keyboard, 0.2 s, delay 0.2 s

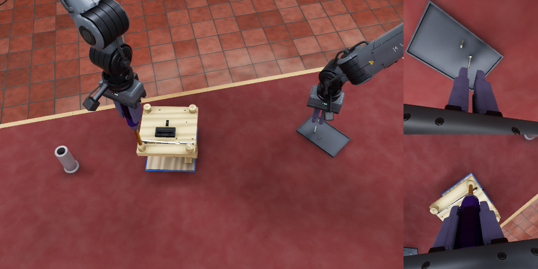R -210 783 576, 0 100 0, -89 0 46, 29. L 336 1016 714, 0 100 0, -94 0 35, 12. Base. Camera 1078, -3 84 55, 100 4 0

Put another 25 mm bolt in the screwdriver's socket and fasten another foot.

R> f2 x10
